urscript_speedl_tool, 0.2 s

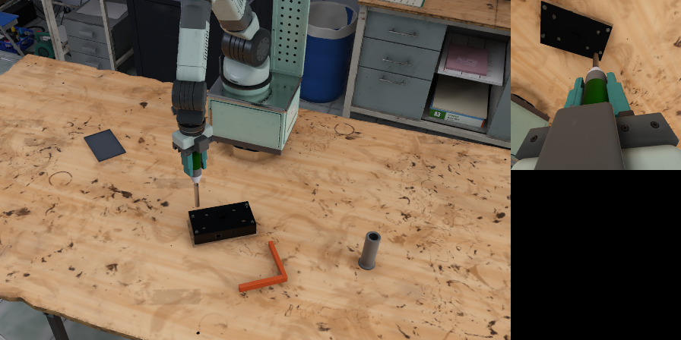R -136 930 1068, 1 100 -1, -73 0 -68, 34. Camera 1161, 2 66 75, 100 -3 0

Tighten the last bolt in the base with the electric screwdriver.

speedl(in_tool([0.095, -0.152, 0.012, 0.00, 0.00, 0.00]), a=5)
rq_move(191)
